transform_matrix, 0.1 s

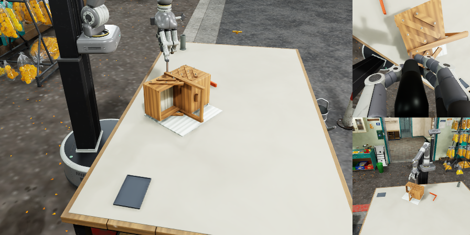R 447 -358 311, -1 0 -100, 41 -91 0, 19, tips 0 -24 175, 30 15 178, 0 19 177, -30 95 176. Base. Camera 486 -1762 855, 1 84 -55, 100 -1 0
matrix: 0.914 0.407 -0.012 0.447 0.407 -0.914 -0.005 -0.358 -0.013 0.000 -1.000 0.311; gripper: 0.019; thumb: 0.000 -0.024 0.175; index: 0.030 0.015 0.178; middle: 0.000 0.019 0.177; ring: -0.030 0.095 0.176
base: 0.000 0.000 0.000

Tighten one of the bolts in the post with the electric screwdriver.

matrix: 0.914 0.406 -0.014 0.447 0.406 -0.914 -0.005 -0.359 -0.015 -0.001 -1.000 0.307; gripper: 0.004; thumb: 0.000 -0.001 0.166; index: 0.030 -0.002 0.170; middle: 0.000 0.003 0.171; ring: -0.030 0.094 0.176
